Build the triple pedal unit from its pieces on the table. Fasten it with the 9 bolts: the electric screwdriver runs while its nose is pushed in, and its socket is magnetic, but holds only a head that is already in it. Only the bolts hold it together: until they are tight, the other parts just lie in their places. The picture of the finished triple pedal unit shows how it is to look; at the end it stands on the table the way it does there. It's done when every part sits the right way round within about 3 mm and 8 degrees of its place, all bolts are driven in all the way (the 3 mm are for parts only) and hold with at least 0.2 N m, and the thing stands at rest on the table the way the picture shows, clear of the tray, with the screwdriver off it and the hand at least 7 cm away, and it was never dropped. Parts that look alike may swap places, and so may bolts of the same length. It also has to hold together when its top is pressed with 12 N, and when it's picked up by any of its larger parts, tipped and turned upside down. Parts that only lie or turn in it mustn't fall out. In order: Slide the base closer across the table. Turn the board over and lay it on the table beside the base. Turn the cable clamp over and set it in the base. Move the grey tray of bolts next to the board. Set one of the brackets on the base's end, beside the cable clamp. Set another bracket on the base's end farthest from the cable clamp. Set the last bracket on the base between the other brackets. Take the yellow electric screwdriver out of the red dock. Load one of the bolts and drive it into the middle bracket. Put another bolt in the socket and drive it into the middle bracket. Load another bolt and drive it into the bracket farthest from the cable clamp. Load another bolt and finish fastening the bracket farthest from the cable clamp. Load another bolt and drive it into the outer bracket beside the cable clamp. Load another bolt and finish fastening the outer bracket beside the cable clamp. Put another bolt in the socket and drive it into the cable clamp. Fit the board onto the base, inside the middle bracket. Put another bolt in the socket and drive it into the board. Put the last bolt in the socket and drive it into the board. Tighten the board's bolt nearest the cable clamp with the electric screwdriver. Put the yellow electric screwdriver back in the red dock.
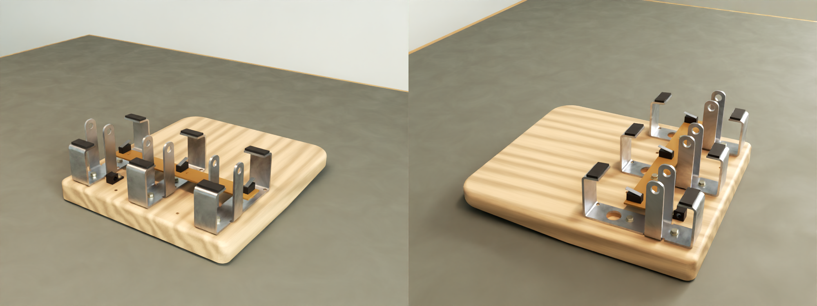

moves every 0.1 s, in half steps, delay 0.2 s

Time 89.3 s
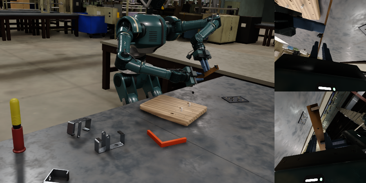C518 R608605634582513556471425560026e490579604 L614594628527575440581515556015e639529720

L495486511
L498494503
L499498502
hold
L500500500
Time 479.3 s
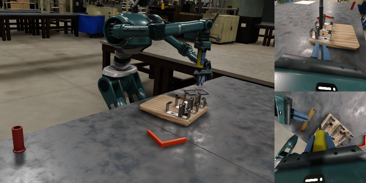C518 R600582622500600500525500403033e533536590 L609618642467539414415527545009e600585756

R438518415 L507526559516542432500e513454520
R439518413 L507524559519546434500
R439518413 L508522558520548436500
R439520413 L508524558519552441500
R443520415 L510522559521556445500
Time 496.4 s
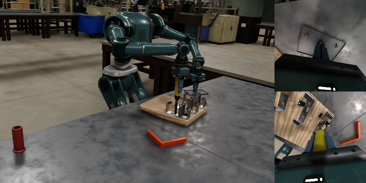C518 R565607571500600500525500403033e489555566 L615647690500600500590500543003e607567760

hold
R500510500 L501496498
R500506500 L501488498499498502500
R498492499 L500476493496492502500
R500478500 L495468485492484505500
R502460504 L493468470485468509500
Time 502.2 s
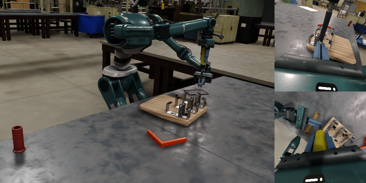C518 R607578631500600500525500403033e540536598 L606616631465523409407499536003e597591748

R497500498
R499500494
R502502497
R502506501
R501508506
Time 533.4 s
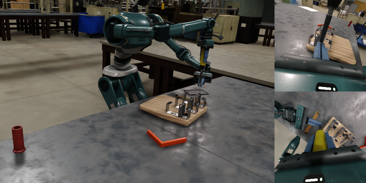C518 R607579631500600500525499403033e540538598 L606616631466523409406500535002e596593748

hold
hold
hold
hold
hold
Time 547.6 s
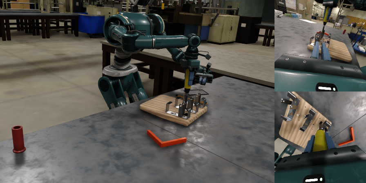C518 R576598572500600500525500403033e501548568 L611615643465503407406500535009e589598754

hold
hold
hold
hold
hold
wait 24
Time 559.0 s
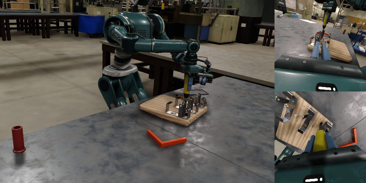C518 R576604572501600500525500403033e500551568 L611615643465503407407500535009e589598754

R500502500
R499502502
hold
hold
hold
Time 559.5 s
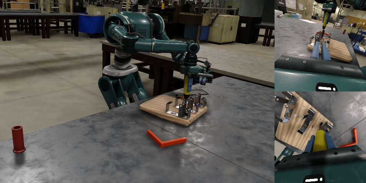C518 R576605572501600500525500403033e500550568 L611615643465503407406500535009e589598754

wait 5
R500502500
R500506500
R500510500
R500512500
hold
R500510500
R500512500
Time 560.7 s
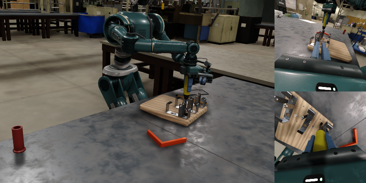C518 R576606572501600500525499403033e500550568 L611615643465503407407500535009e589598754

R500512500
R500512500
R498512499
R498512499
R500514500
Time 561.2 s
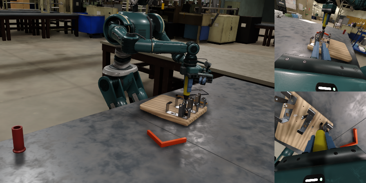C518 R576606572501600500525499403033e500551569 L611615643465503407406500535009e589598754

hold
hold
hold
R498514499
hold
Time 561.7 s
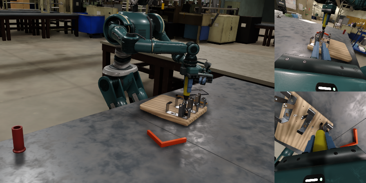C518 R576607572501600500525499403033e500551569 L611615643465503407407500535009e589598754

hold
R500514500
R500514500
hold
R500514500
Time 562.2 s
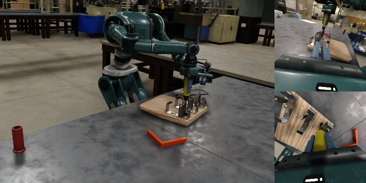C518 R576607572501600500525500403033e500551569 L611615643465503407407500535009e589598754

hold
R500514500
hold
R498514499
hold
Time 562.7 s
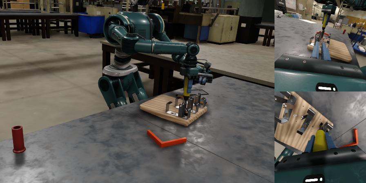C518 R576607572501600500525499403033e500551569 L611615643465503407407500535009e589598754

hold
hold
Re500536504
hold
hold
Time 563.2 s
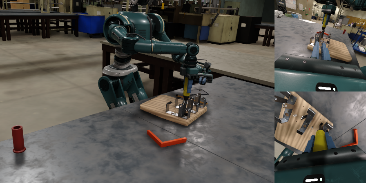C518 R576607572501600500525500403033e500551569 L611615643465503407407500535009e589598754

hold
hold
hold
hold
hold
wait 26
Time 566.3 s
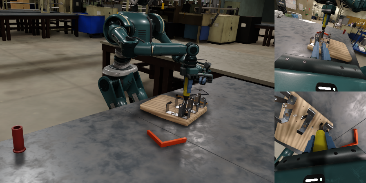C518 R576607572501600500525500403033e500555569 L611615643465503407407500535009e589598754

hold
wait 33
R500510500
R500504500
R501494498
R501480498
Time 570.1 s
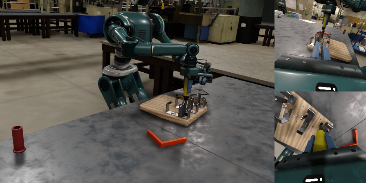C518 R576607572501600500525500403033e500555569 L611615643465503407407500535009e589598754

R498460499
R498434499
R503424499
R503422495499500502500
R497420486
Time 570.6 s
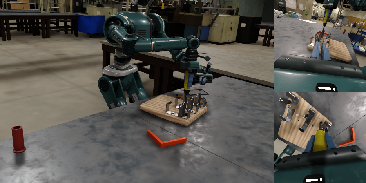C518 R576597572501600500525500403033e500552569 L611615643465503407407500535009e589598754

R489426474
R474444455
R465464444
R463480443
R469492452
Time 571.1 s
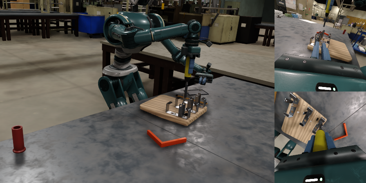C518 R573580564500600499525499403033e500544568 L611615643465503407406500535009e589598754

R480498468
R489498484
R497498493
hold
hold
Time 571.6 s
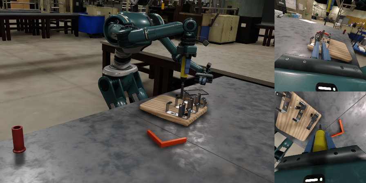C518 R567578555500600499525499403033e495543566 L611615643465503407407500535009e589598754

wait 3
B499498500
B498493500
B496486500
B495479501
B493474501
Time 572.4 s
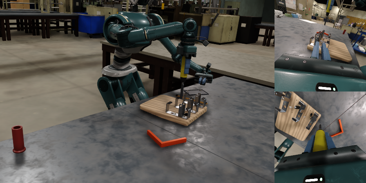C518 R566578554500600499525499403033e494543566 L610615642465502407407500535009e588598753

B492470501
B491467501
B491465501
B491465501
B492467501
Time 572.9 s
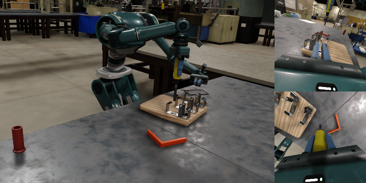C518 R556578544500600499525499403033e484543556 L600615632465503406406500535009e577598743

R499498502 L499500502 B492470501
B493474500
B494479500
B496484500
B498491501
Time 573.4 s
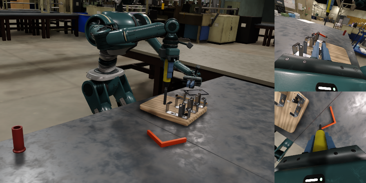C518 R543578532500600499526499403033e471543543 L587615620465503406406500535009e564598731

hold
hold
hold
hold
hold
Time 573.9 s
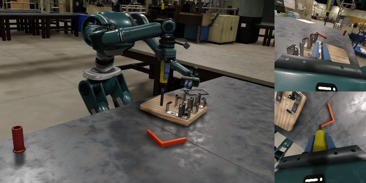C518 R540578529500600499526499403033e468543540 L584615617465503406406500535009e561598728

hold
hold
hold
hold
R500498500
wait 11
L500500500500500500540
L501502503503500502540
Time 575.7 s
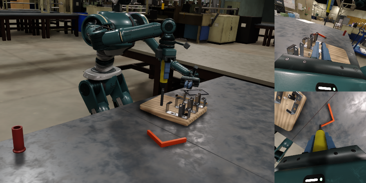C518 R540578529500600499526499403033e468543540 L584615617465503406406500535009e561598728

L502504504508500503539
L504508512520498506500
L506514520533496512500
L510520528547494516500
L512526534556490520500
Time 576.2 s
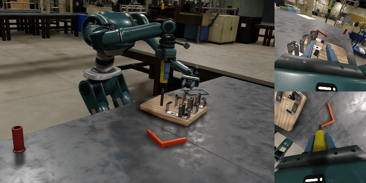C518 R540578529500600499526499403033e468543540 L584617619466511407406493533045e562596730

L514526538562486521500
L513526539564482520500
L513526542562478519500
L512526544561474516500
L514524545561470513500
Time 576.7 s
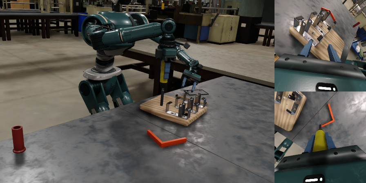C518 R540578529500600499526499403033e468543540 L587623628471553420407464510053e573578738

L515524543560466510500
L515524543558464509500
L515522543556462505500
L516522546557460501500
L513522546554458497500
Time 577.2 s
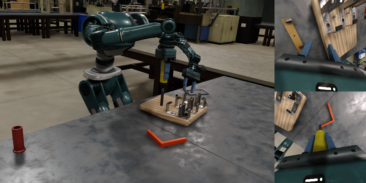C518 R540578529500600499526499403033e468543540 L591629639483586452416462461053e580563736

L511522545551458495500
L511522543546462492500
L510522533534470491500
L506522520523480494500
L502518511511490498500
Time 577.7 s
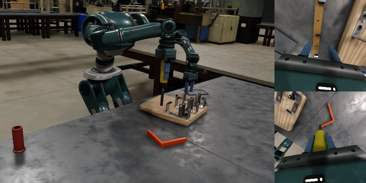C518 R540578529500600499526499403033e468543540 L595635651498600492437493423053e583558726

L500512504504496500500
hold
hold
hold
hold
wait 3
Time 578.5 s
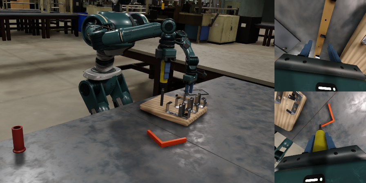C518 R540578529500600499526499403033e468543540 L595639653500600500443500418053e584559723

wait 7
L500502500500500500482
L500506500
L500516500
L500528500498500499500
L500532500
L500528500
L500522500
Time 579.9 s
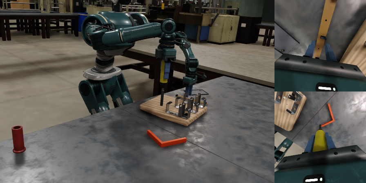C518 R540578529500600499526499403033e468543540 L595643653500600500443500418035e583560722

L501512498
L503504499
hold
L499500502
L499500502500500500465
hold
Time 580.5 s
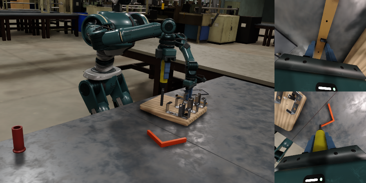C518 R540578529500600499526499403033e468543540 L596647653500600500443500418035e583563721

L500500500
hold
hold
hold
hold
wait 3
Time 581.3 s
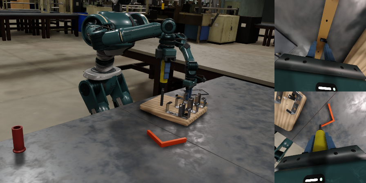C518 R540578529500600499526499403033e468543540 L596647653500600500443500418026e583563721

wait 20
L500498500
L500494500
L498478499500502500500
L498458496
L498438492500504500500e507466504
L499422490500508500500
L497414486500514500500
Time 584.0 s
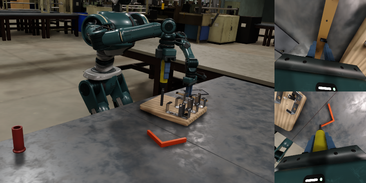C518 R540578529500600499526499403033e468543540 L595641652500600499442500419026e583561722

L494416477502520501500
L491430459502534501500
L486454436500550500500
L483476420500566500500
L479494408500576500500
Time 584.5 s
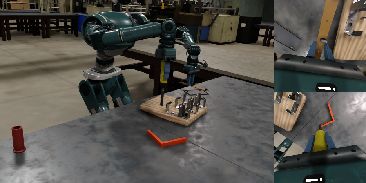C518 R540578529500600499526499403033e468543540 L594620645500600500425500433026e585551720

L478500402500580500500
L477502399498582499500
L478500398498582499500
L479502400498580499500
L480510409497574501500
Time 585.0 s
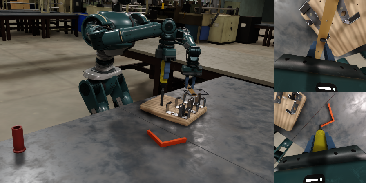C518 R540578529500600499526499403033e468543540 L588619619500600500400500499026e583551696

L483524423499564502500
L489536443500548500500
L494544465498530499500
L499544483498514499500
L502538494498506499500
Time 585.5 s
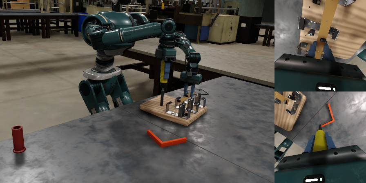C518 R540578529500600499526499403033e468543540 L584624599499600501416499554026e573555672

L501528498
L500516500
L500506500
L500502500
hold
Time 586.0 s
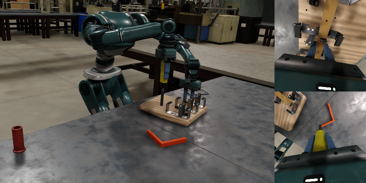C518 R540578529500600499526499403033e468543540 L584632597499600500418499558026e569560669

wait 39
L500502500
L500504500
L501508498
L501508498
L498508499
